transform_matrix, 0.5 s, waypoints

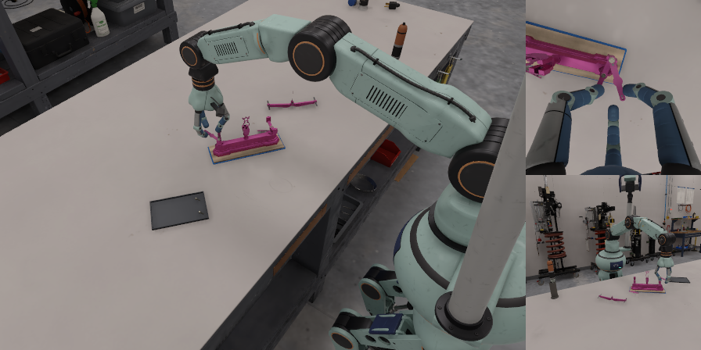R 661 31 87, 0 1 -100, 78 63 0, 32, tips 0 -24 147, 21 12 147, -20 12 146. Base. Camera -14 649 836, 42 -54 -73, -79 -61 -1
matrix: -0.629 0.777 0.000 0.661 0.777 0.629 0.006 0.031 0.005 0.003 -1.000 0.087; gripper: 0.032; thumb: 0.000 -0.024 0.147; index: 0.021 0.012 0.147; middle: -0.020 0.012 0.146
base: 0.000 0.000 0.000

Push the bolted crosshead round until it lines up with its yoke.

matrix: -0.630 0.777 0.000 0.661 0.777 0.630 0.005 0.030 0.004 0.003 -1.000 0.087; gripper: 0.028; thumb: 0.000 -0.024 0.146; index: 0.017 0.007 0.145; middle: -0.021 0.012 0.146
